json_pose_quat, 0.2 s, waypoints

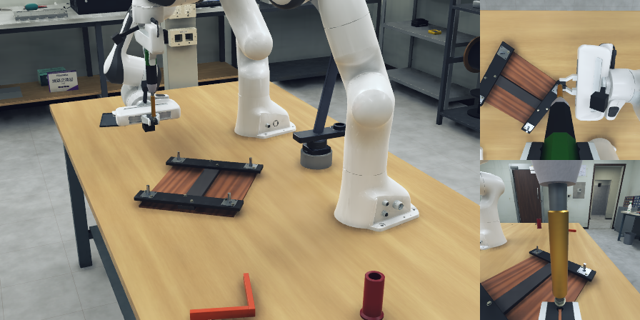R 478 -161 159, 0 100 -7, 100 0 0, 3. L 478 -150 354, 3 0 -100, 0 -100 0, 30. Camera 908 1616 789, -34 -86 -39, -93 38 -1
{"right": {"position": [0.478, -0.161, 0.159], "rotation": [0.482, -0.517, -0.519, -0.480], "gripper": 0.003}, "left": {"position": [0.478, -0.150, 0.354], "rotation": [0.002, 1.000, 0.001, 0.015], "gripper": 0.030}}

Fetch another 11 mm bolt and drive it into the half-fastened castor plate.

{"right": {"gripper": 0.000}, "left": {"position": [0.477, -0.150, 0.350], "rotation": [0.001, 1.000, 0.001, 0.014], "gripper": 0.000}}
